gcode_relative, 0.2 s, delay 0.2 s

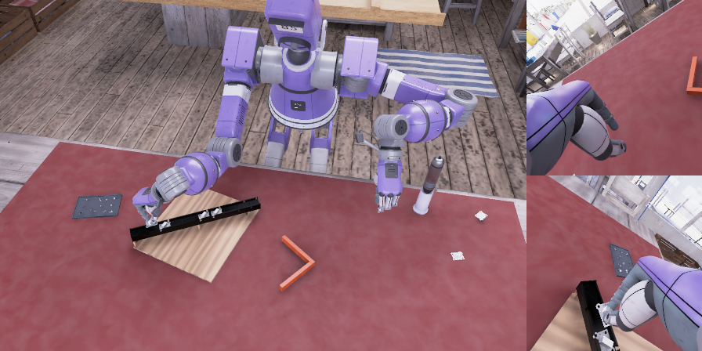R 585 -361 92, -3 -2 -100, -24 -97 3, 0, tips 16 36 125, 16 54 126, 6 45 64, -10 42 57. L 468 294 174, 0 0 -100, -98 -18 0, 9, tips 15 -30 125, 15 -64 126, 7 -44 74, -10 -40 66. Base. Camera 1326 144 1082, -70 -15 -70, -20 98 -1

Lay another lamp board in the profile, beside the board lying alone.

T1 G91 G1 X2.3 Y-0.9 Z-2.5 A-2.5 B2.3 C-0.1 S0.1
T2 G91 G1 X0.0 Y0.0 Z0.0 A0.0 B0.0 C0.0 S8.8
